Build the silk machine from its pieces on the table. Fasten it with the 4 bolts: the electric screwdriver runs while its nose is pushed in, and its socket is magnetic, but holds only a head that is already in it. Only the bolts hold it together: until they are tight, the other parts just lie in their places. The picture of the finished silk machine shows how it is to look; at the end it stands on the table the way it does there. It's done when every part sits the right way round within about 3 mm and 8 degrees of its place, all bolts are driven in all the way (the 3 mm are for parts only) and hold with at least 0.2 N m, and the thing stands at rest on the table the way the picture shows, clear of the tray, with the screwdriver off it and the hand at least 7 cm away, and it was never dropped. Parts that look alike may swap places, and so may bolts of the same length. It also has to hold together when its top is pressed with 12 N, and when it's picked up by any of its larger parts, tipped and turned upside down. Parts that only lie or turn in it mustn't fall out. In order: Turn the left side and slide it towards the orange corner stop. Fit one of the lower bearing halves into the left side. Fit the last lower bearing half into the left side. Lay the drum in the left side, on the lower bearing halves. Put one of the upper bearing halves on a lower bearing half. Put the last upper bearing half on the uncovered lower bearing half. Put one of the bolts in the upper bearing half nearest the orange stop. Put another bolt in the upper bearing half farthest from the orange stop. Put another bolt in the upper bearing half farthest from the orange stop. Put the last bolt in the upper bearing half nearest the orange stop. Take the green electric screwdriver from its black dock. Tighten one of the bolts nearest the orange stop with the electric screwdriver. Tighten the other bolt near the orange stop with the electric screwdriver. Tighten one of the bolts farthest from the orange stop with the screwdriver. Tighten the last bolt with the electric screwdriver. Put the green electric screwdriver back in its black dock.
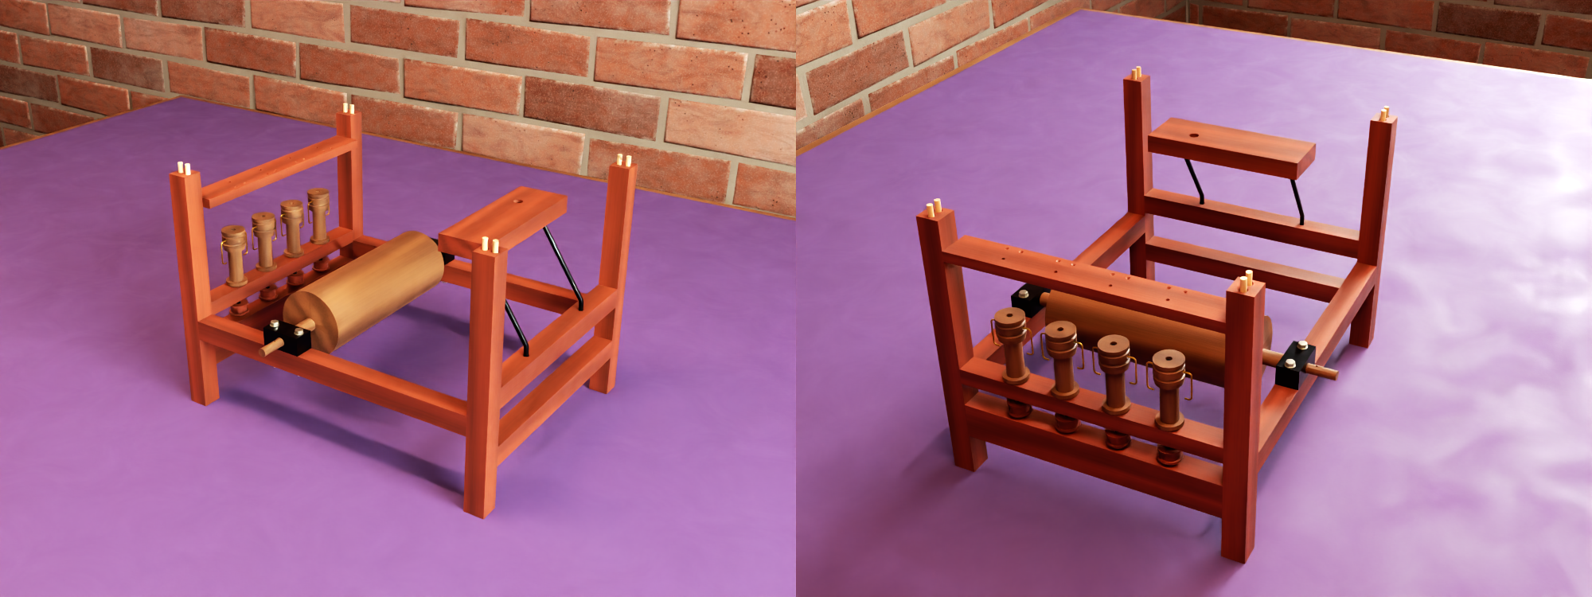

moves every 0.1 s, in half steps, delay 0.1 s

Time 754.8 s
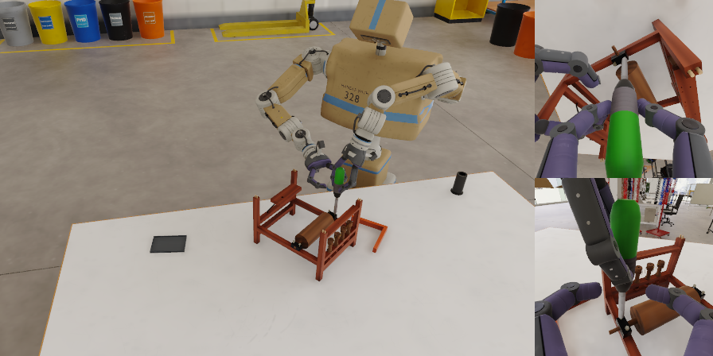C534 R557699534540523411409500459045t500469630i500531631e505677646 L560694528465593487540503408023t500521645i500481645e636618561

L503500503
hold
hold
hold
hold
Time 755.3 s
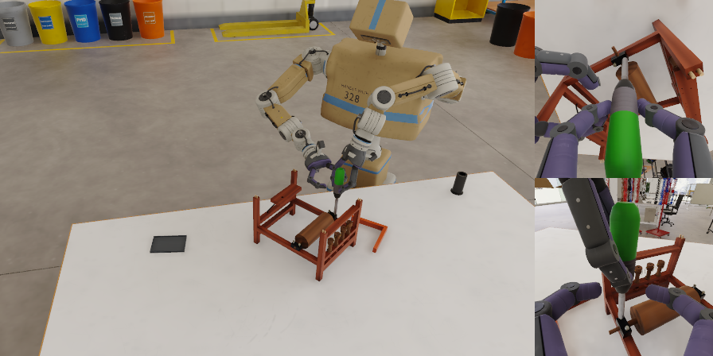C534 R557699534540523411409500459045t500469630i500531631e505677646 L560695528465593487540502408023t500521645i500481645e636619561

hold
hold
hold
hold
hold
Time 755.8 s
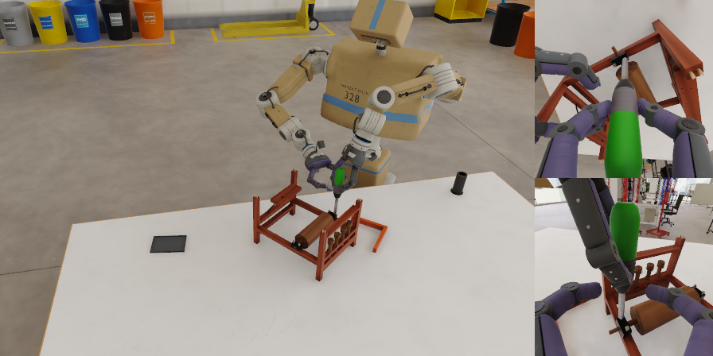C534 R557699534540523411409500459045t500469630i500531631e505677646 L560695528465593487540502408023t500521645i500481645e636619561

hold
hold
hold
hold
hold
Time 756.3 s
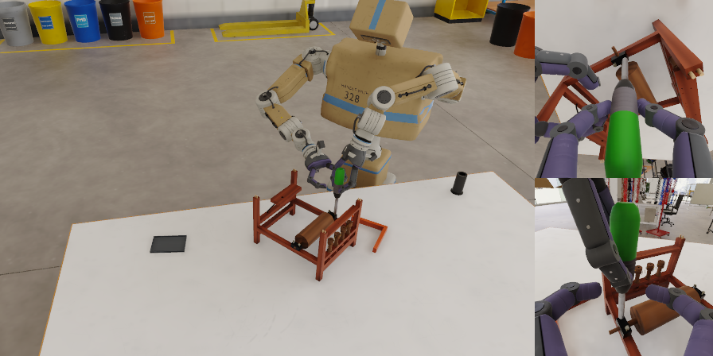C534 R557699534540523411409500459045t500469630i500531631e505677646 L560695528465593487540502408023t500521645i500481645e636619561

hold
hold
hold
hold
hold
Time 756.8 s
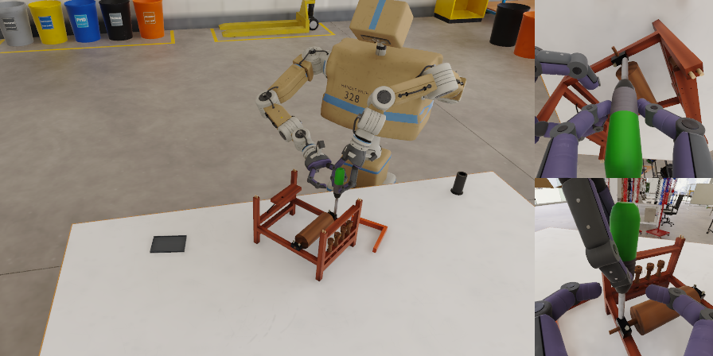C534 R557699534540523411409500459045t500469630i500531631e505677646 L560695528465593487540502408023t500521645i500481645e636619561

hold
hold
hold
hold
hold
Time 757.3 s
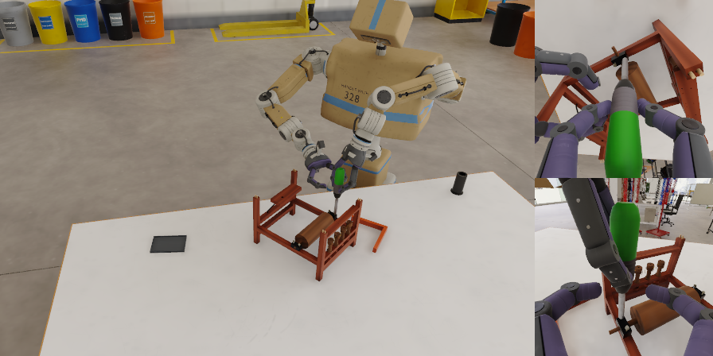C534 R557699534540523411409500459045t500469630i500531631e505677646 L560695528465593487540502408023t500521645i500481645e636619561

hold
hold
hold
hold
hold
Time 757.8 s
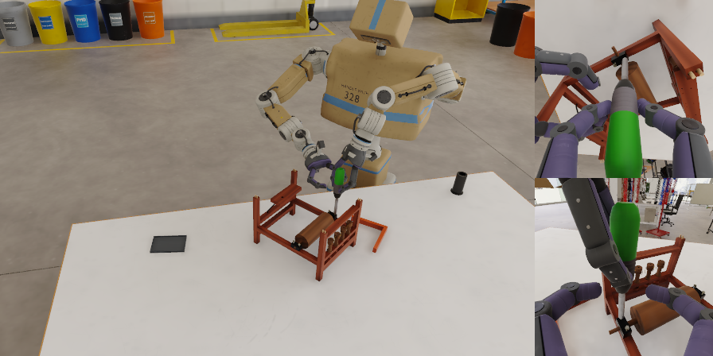C534 R557699534540523411409500459045t500469630i500531631e505677646 L560695528465593487540502408023t500521645i500481645e636619561

hold
hold
hold
R509498493e514506490
R515502479e529514479
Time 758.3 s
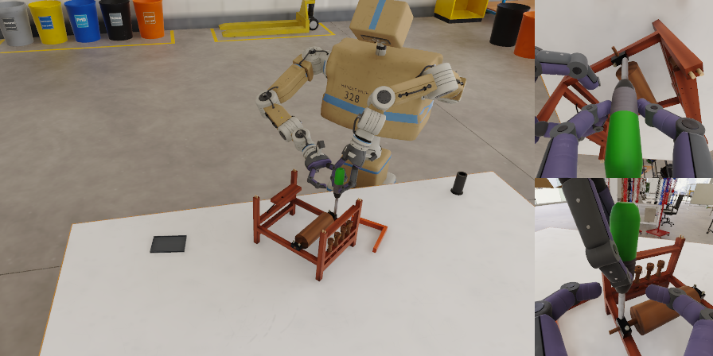C534 R557699534540523411409500459045t500469630i500531631e505677646 L560695528465593487540502408023t500521645i500481645e636619561

R517504470e539516475
R517502472e539514475
R513502480501500502500
R509502489
R505498496500500500500
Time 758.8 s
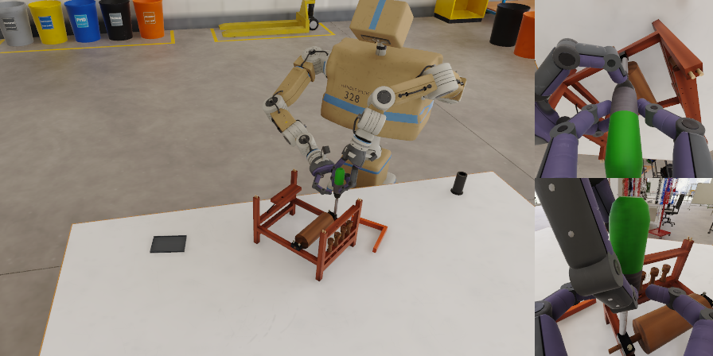C534 R561701527540524411409500459045t500469630i500531631e513680641 L560695528465593487540502408023t500521645i500481645e636619561

hold
hold
Rt500503500i500496500
hold
Rt500503500
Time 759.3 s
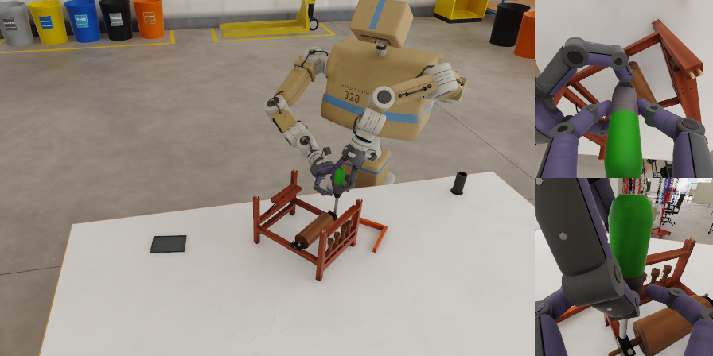C534 R562701526540524411409500459044t500469630i500530631e514680640 L560695528465593487540502408023t500521645i500481645e636619561

Rt500504499i500497499
Rt500506498i500493497
Rt500511496i500486494
Rt500513495i500481491
Ri500485493
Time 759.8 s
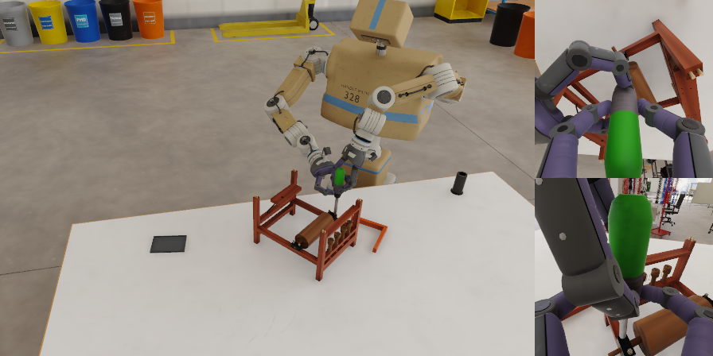C534 R562701526540524411409500459028t500477628i500523629e514680641 L560695528465593487540503408023t500520645i500481645e636619561

Rt500506498i500489496
Rt500510496i500483492
Rt500510495i500481490
Rt500513494i500479489
hold
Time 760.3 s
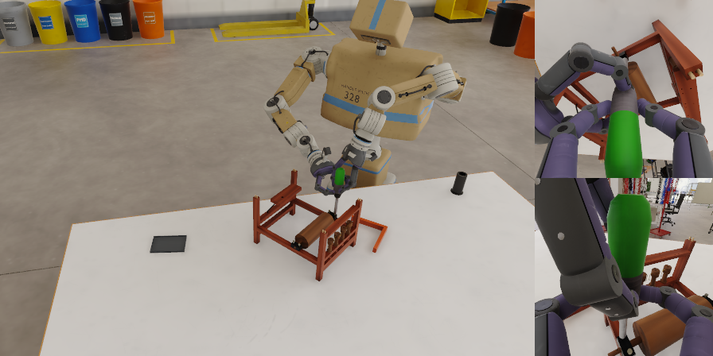C534 R562701526540524411409500459024t500480628i500521629e514680640 L560695528465593487540502408023t500521645i500481645e636618561

Ri500479489
hold
Ri500478489
hold
hold
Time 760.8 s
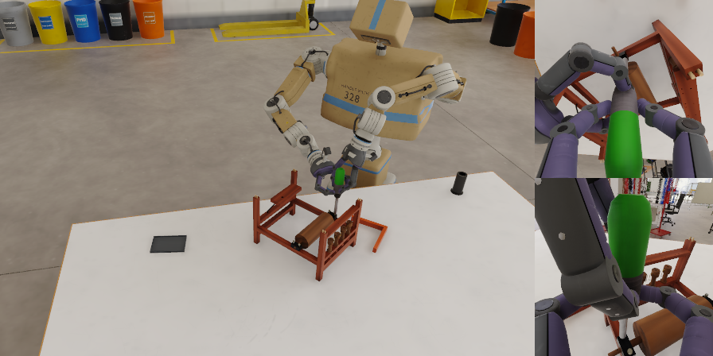C534 R562701526540524412409500459024t500481628i500521629e514680641 L560695528465593487540502408023t500521645i500481645e636619561

hold
hold
hold
hold
hold
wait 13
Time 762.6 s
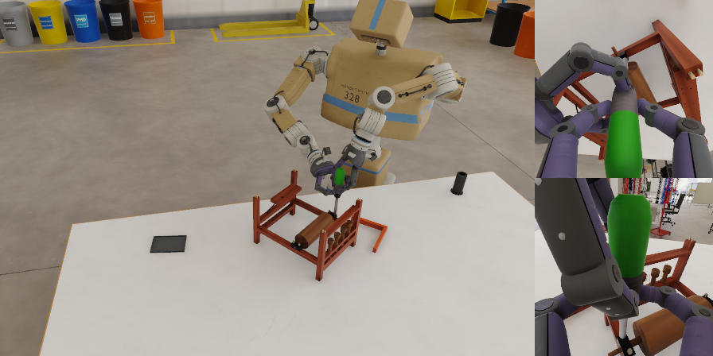C534 R562701526540524411409500459024t500481628i500521629e514680641 L560695528465593487540502408023t500521645i500481645e636619561

hold
hold
hold
Li500533482
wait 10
R501498502 L501500504
R499500502
R499502504 L503502503
R499504502 L503504503i500533483
R499504502
R499504502 L501502502
L501502502
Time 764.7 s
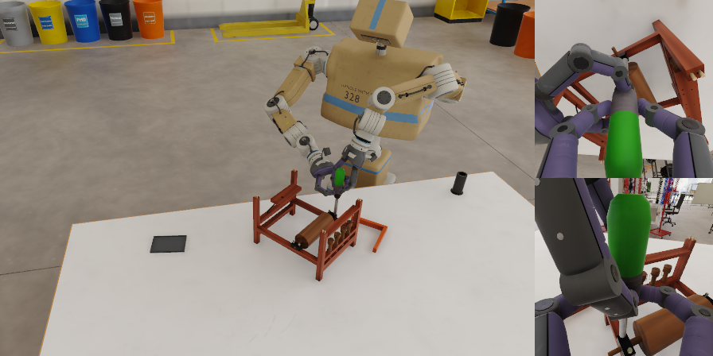C534 R562701526540524412409500459023t500481628i500521629e514681641 L560696528465593487540502408023t500521645i500481645e636619561

L503502503
hold
hold
hold
R501502502
